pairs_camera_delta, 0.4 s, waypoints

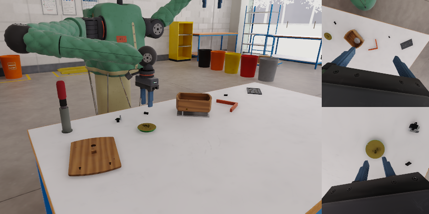R -63 -18 1059, -1 94 34, -66 -27 70, 38. L 293 -581 1340, 0 94 34, 83 -19 53, 110. Camera 477, 1 -94 -34

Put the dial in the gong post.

R: position x=-1 y=+96 z=+35 rotation rx=+0.0 ry=+3.8 rz=+1.4 | L: position x=+0 y=-2 z=-1 rotation rx=+0.0 ry=+0.0 rz=-0.1
